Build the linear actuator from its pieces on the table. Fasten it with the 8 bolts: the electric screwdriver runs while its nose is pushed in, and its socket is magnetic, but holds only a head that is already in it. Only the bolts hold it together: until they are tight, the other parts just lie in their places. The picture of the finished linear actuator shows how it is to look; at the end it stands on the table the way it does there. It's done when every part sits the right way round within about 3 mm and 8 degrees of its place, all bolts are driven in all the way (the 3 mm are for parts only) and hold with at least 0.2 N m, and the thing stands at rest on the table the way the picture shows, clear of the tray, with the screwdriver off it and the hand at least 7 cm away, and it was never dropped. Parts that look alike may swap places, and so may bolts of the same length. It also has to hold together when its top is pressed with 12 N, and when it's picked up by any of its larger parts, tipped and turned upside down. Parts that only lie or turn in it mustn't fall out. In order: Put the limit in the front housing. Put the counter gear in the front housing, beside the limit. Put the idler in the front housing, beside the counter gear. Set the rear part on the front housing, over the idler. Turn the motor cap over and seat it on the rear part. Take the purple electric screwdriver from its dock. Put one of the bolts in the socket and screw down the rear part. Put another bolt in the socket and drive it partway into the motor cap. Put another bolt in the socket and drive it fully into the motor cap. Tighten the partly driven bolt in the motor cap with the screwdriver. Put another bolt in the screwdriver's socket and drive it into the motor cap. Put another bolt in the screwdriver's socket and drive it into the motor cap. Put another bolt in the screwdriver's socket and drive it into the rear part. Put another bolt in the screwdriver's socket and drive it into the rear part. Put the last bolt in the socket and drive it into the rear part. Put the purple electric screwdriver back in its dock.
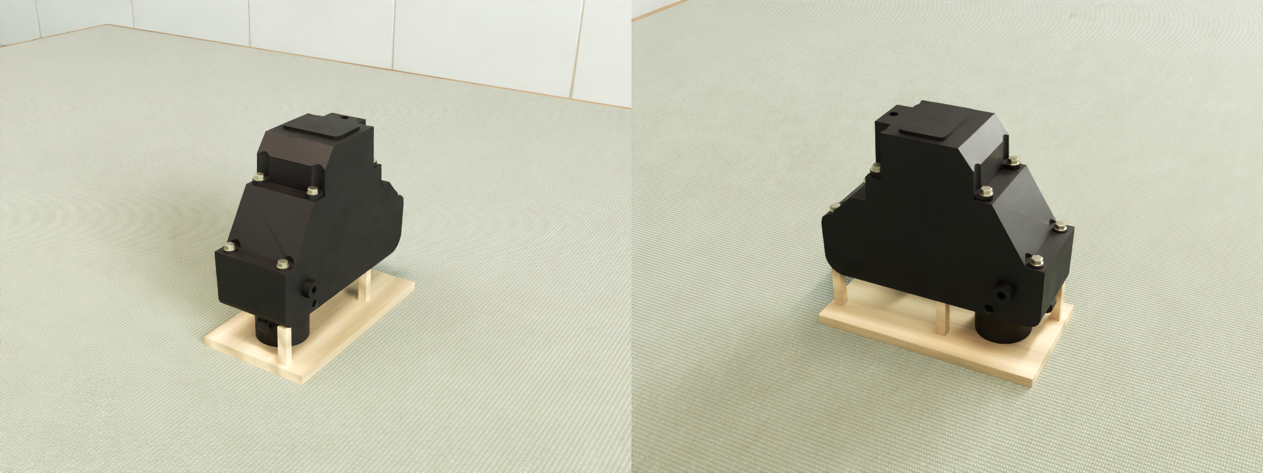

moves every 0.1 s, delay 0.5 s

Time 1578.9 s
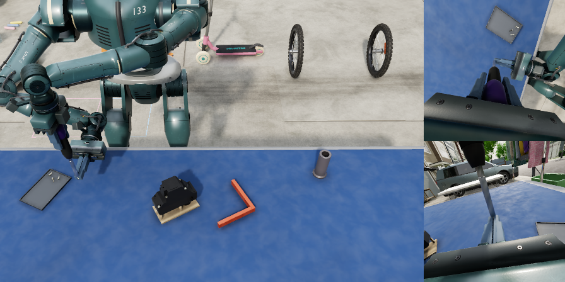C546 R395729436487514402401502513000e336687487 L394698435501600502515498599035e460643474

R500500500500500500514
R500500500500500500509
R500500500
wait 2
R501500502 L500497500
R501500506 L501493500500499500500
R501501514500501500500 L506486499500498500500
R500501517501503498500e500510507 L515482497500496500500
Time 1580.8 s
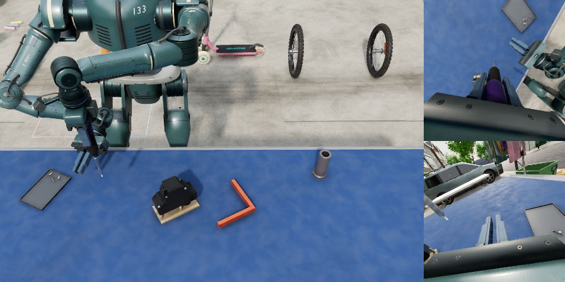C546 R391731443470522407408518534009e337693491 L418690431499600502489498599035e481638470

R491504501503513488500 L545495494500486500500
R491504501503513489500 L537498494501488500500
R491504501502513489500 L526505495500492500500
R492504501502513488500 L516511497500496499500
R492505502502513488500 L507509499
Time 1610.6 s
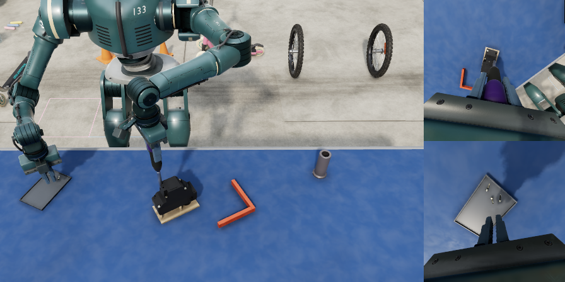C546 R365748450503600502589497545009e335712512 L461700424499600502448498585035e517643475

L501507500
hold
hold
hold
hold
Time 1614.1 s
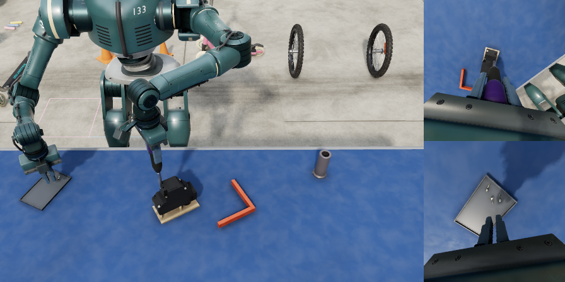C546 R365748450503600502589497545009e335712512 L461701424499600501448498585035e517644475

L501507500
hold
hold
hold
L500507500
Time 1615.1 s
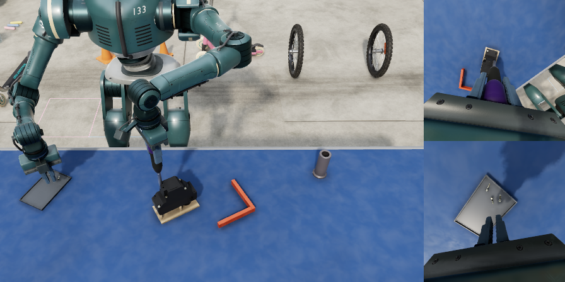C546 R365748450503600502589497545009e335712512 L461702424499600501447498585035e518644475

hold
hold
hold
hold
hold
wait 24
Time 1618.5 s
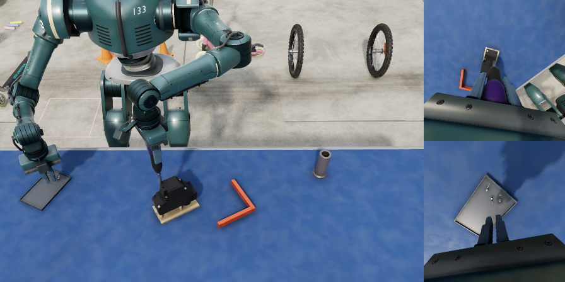C546 R365748450503600502589497545009e335712512 L461702424499600501448498585035e517644475

R494514511
R495513508499500502500
R497511504
R499508501
R500506500
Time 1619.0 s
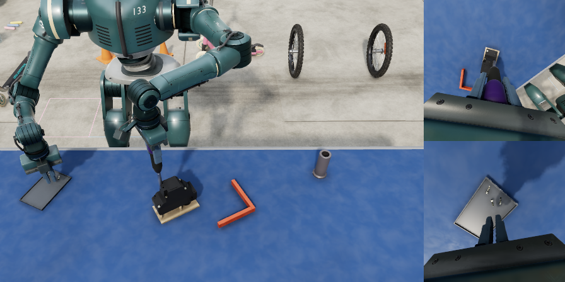C546 R365749451502600502589498545007e335713514 L461702424499600501448498585035e517644475

R501504500
hold
hold
R500500500500500500497
hold
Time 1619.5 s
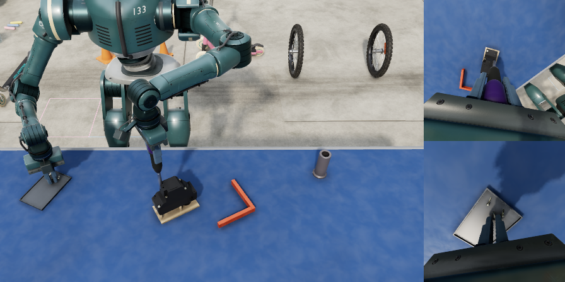C546 R362756455498600499590502544007e333714520 L461702424499600501448498585035e517644475

hold
R500501499501500500497
hold
R501500499500500500500
hold
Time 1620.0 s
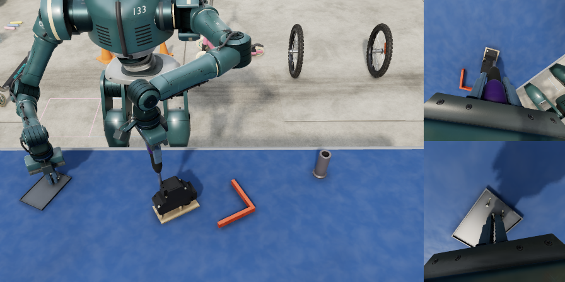C546 R363757455498600499590502544002e333714520 L461702424499600501448498585035e517644475

hold
hold
hold
hold
hold
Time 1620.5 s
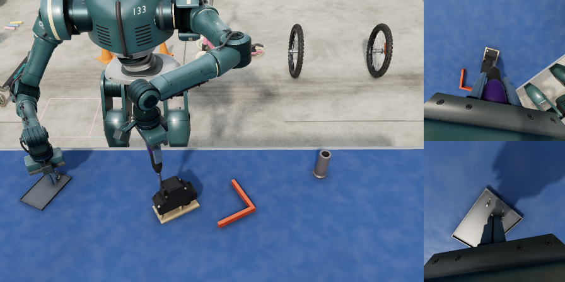C546 R363757455498600500590502544002e333714520 L461702424499600501448498585035e517644475

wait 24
R500499500 L501505500500499500500
R499494500 L501492500500497500500
R499488500 L501479499501495500500
R499485500 L501482499500496500500
R499486500
R499492500
R500497500
hold
hold
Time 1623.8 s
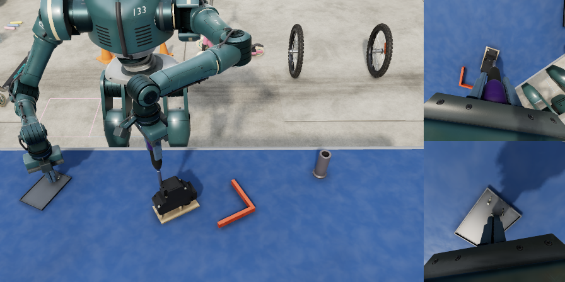C546 R363754455498600500590502544002e333714519 L461696424499600502444498583035e517642475

hold
hold
hold
hold
hold
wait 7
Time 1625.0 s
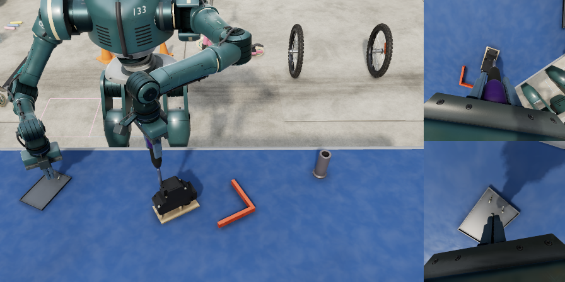C546 R362750455498600500590502544002e332713518 L461696424499600501443498582035e517641475

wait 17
R500499500 L500498500
R501497501501501500500 L500496501
R503491501503502499500e500497493 L496493502500501500500
R508480500506505498500e498490483 L489489505500504500500
R512470500509508498500e498482473 L480488511500508500500
R515463501512510497500e494472466 L471490518500512500500
R517460502514511496500e488461463 L465493522500515500500
R516459503515511496500e487455466 L462494523500516500500
R515459503515511496500e491456470 L461493522500516500500
R517460503515512495500e496461474 L460492522500516500500
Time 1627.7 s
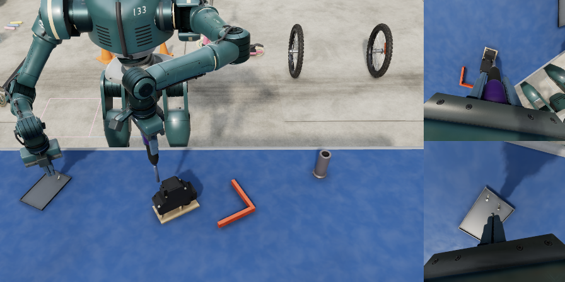C546 R364746456500600504591498541002e332711515 L459693425499600501445498584035e516640475

R518467502515512495500e500468479 L460492522501516500500
R518481502514512496500e504477484 L461491523500516500500
R518497501514511496500e506487489 L463491522500515501500
R517512501514511496500e507494492 L466492521500514501500
R517520501514511496500e508498493 L473494515500511500500
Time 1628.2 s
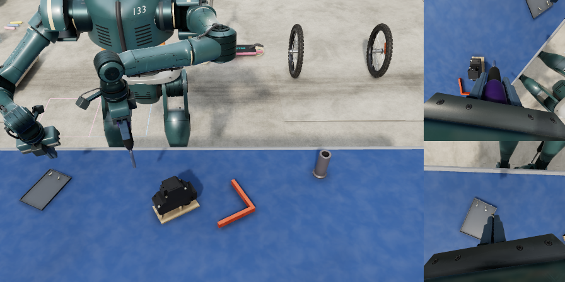C546 R373724457509596528597485520002e327691497 L440689436499600501470498595035e507637472

R516522501514512496500e509500494 L483496508500506500500
R516521500514512496500 L493499503500503500500
R517519499513511496500
R518519499513511497500
R518520500514511497500
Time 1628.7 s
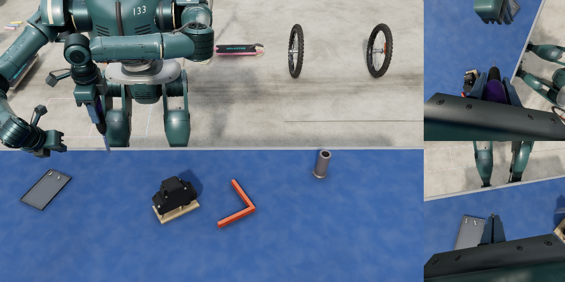C546 R384717457526582551596475490002e329680488 L417685450500600502501498600035e492635471

R518519501514511496500 L500498501
R518516500513512496500
R517510498513512497500
R517502498514511497500 L500499500
R517496498514511496500
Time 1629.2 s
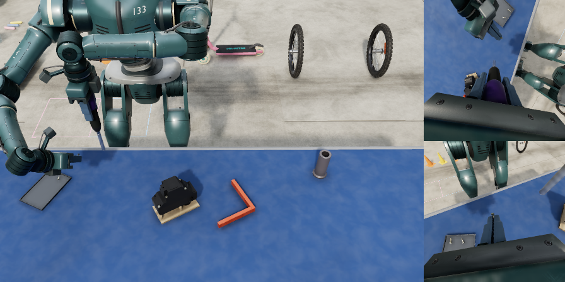C546 R394728456544564563590475463002e337684485 L414685451500600502505498600035e488634471

R517493498514511496500
R517492498514511496500
R517492498514512496500
R517493499513511497500
R516493499512510497500
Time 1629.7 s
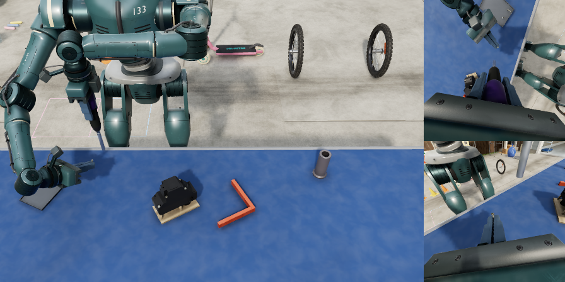C546 R403733454560544566579481441002e347692484 L414685451500600502505498600035e488634471

R512495499510508497500
R507497499506505498500
R503498499
R501499500501501500500e497498499
R500500500
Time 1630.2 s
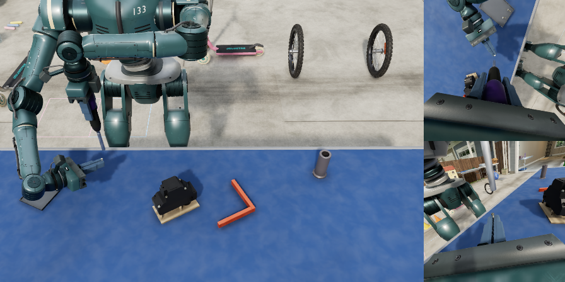C546 R413728452577521560562495421002e351696486 L414685451500600502505498600035e488634471

hold
hold
L500499500
hold
hold
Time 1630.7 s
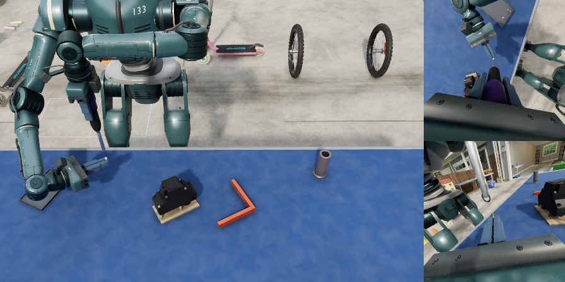C546 R416727451582514556556501417002e351698487 L414685451500600502505498600035e488634471

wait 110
L500500500
L500502499
L500506499
L499511499
L499515498
L500514499
L501510500
R500499500 L501507500
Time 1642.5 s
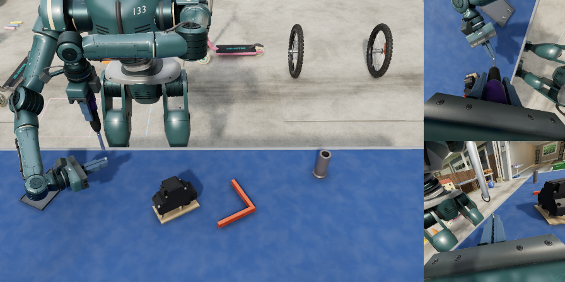C546 R416727451582514556556501417002e351698487 L414685451500600502505498600035e488634470

L500505499
L500502499
L500501499500498500500
L500501500500495500500
L499501500500488500500
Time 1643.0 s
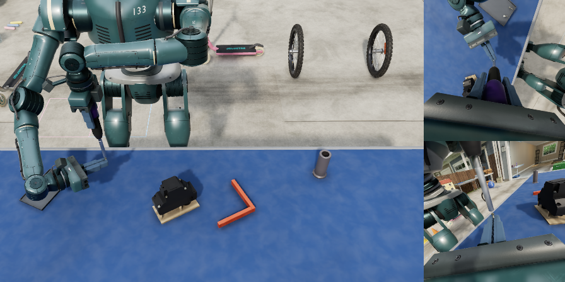C546 R416727451582514556556501417002e351698487 L414692450500600502505498600035e488638470

L500501500500477500500
L500500500500468500500
L501500500500464500500
L500500500500462500500
L500500500500462500500
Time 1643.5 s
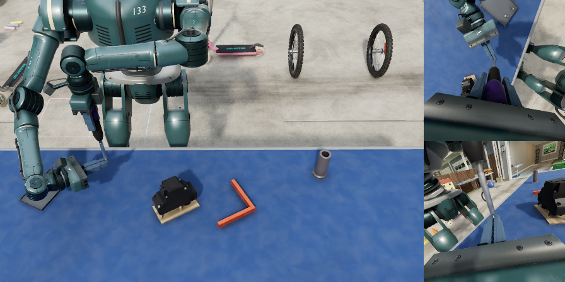C546 R416727451582514556556501417002e351698487 L414694450500600502503498600035e488639470

L500500500500462500500
L500500499500463500500
L501499499500467500500
L500499500500477500500
L500500501500489500500
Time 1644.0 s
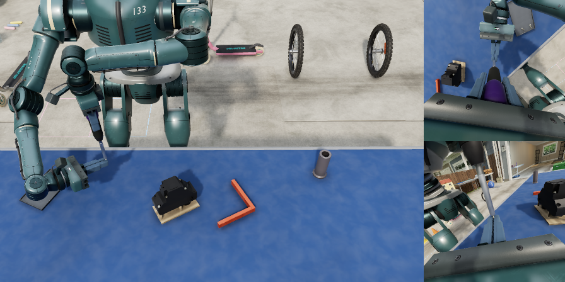C546 R416727451582514556556501417001e351698487 L415694449498600501453498588035e488637470

L500500501500503500500
L500500500500512500500
L500500500500509500500
hold
hold
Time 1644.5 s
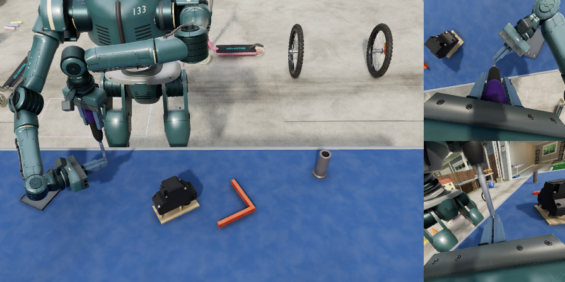C546 R416727451582514556556501417001e351698487 L416694450497600500408498538035e488636470

hold
hold
hold
hold
hold
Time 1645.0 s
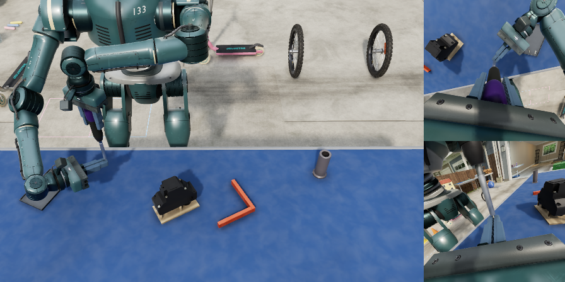C546 R416727451582514556556501417002e351698487 L416694450498600500411498546035e488636470

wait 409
R500500500500500500514
R500500500500500500508
hold
hold
hold
R498500499 L500497500
R495501497 L500495500
R489501493499499499500 L503489500500501500500
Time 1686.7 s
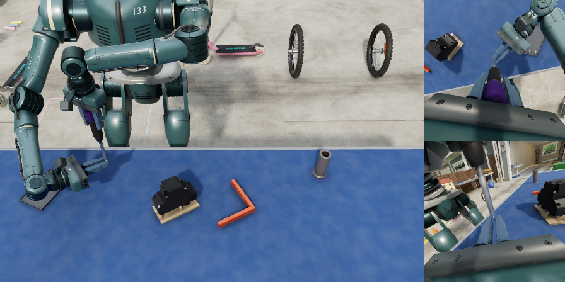C546 R416727451582514556556501417009e351698487 L416695450498600500411498546035e488636470

R485501491497498499500 L509484499
R486502497494495498500 L520484497500503500500
R490504506490492496500 L531487495500505500500
R493505511488491495500 L539489493500506500500
R494505514487490494500 L541489492500506500500
R495505515486489494500 L541486492501506500500
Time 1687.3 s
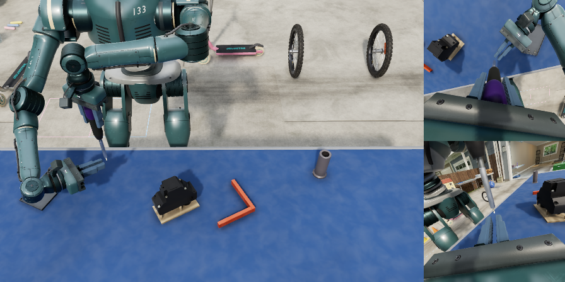C546 R413727450582514556557500418009e352697486 L417693450498600500411498546035e488635470

R495504514486489494500 L541482493501506500500
R495504514486489494500 L540480492500507500500
R495504514486489494500 L539481491500506499500
R495505513486489494500 L538485491500506499500
R494506513486489494500 L537490491500506500500
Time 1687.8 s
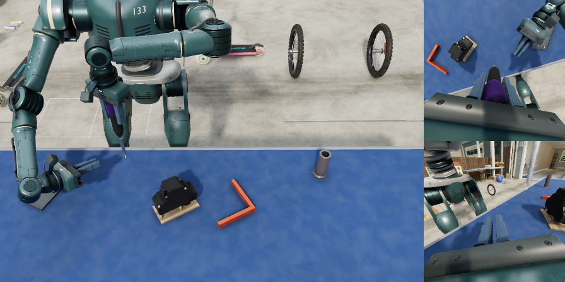C546 R407729454573520565568478430009e352696485 L436685446497600500416498555035e503633473

R494506513486489494500 L535502492500505500500
R494505513486489494500e486499505 L534515494500505500500
R494505513487490494500 L532525494500505500500
R494505512487489494500 L531529493500504500500
R494505511488488493500 L529532495500504500500e519513511
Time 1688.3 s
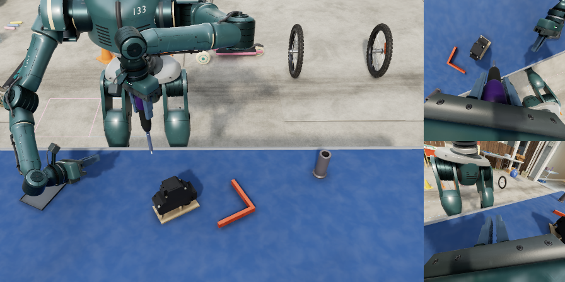C546 R404732463562531572576454455009e347697488 L457676441498600501424498565035e519632478

R493504509489487493500 L527532497500504499500
R491504508490487494500e494495500 L518528498
R489504508491486494500e493489497 L508523499500501500500
R489503507491485493500 L501514499
R490503507491485493500 L500506499
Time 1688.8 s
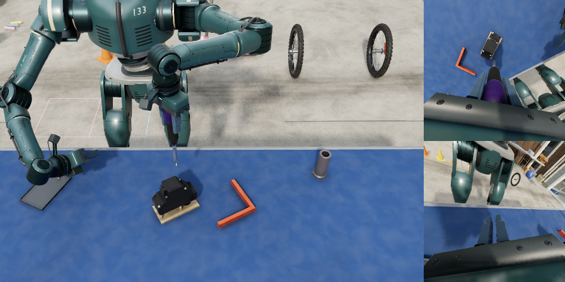C546 R400736470551544574576437486009e340697491 L475688437498600501430497571035e532639484

R490504506491485494500e495492497
R491505506492485494500
R491505505492485493500e495493498
R490505505492485493500
R489505505491485494500
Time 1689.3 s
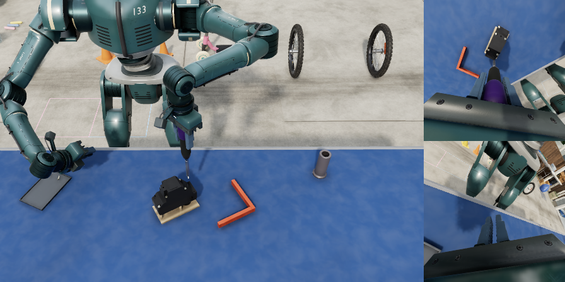C546 R395739474538552577568428514009e336694492 L481700436498600501432498574035e537644487

R490505505491485494500
R491505505492485493500
R491505505492485493500
R491505505491485494500
R491504505491485494500
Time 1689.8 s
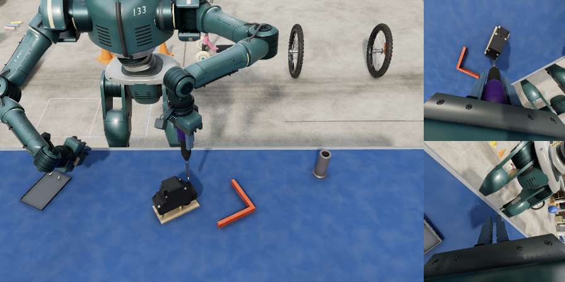C546 R388742477522562576548426546009e333691491 L482701436498600501432498573035e537645487

R490504505492485493500
R490504505492485493500
R491504505491485494500
R492504504491485494500
R491503501492485494500
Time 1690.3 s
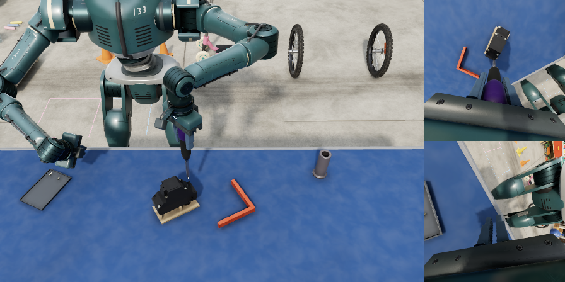C546 R383746479509572569523431569009e329690493 L481701436498600501432498573035e537645487

R490501499493485494500
R490500496494484495500
R489500494494483495500
R489500493493483495500
R490500494493484495500
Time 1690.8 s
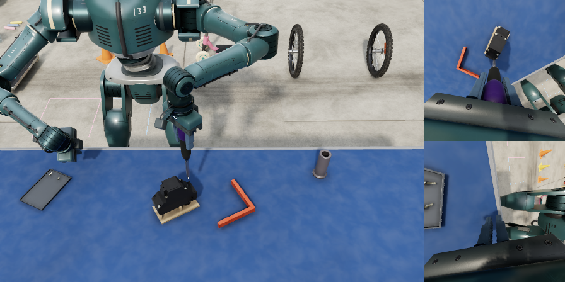C546 R377748480500582557493443582009e324688497 L481701436498600501432498573035e537645487

R489500495493484496500
R489500495493483496500
R490500494493483495500
R491501494494484495500
R490501494494484495500
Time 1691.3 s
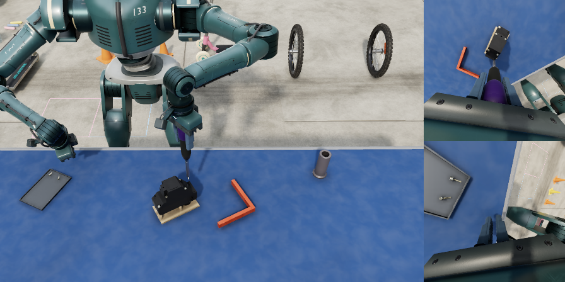C546 R372749477492589545462456581009e320686500 L481701436498600501432498573035e537645487

R491500494493483495500
R491500493493484496500
R491500493493484496500
R492499493493484495500
R492499494494483495500
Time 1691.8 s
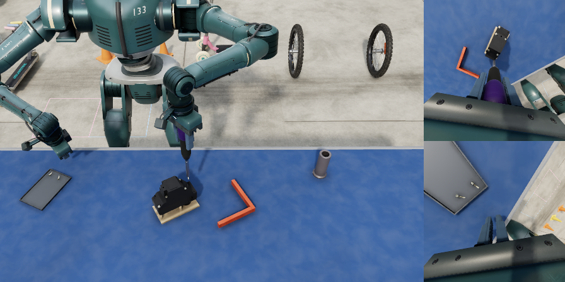C546 R367749473489595530434470569009e315683503 L481701436498600501432498573035e537645487

R492500494494483495500
R492501494493484495500
R492501494493485496500
R493500495495487496500
R496500497497491497500
